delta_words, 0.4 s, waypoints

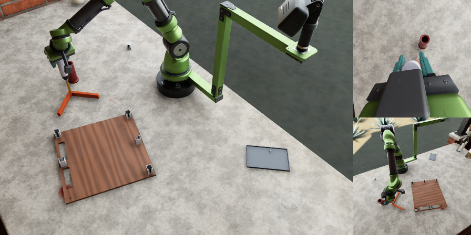R -458 795 1026, -36 82 45, 79 0 62, 39. Camera 970, 0 74 68, 100 0 0

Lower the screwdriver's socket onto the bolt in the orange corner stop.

R down 6 close 10
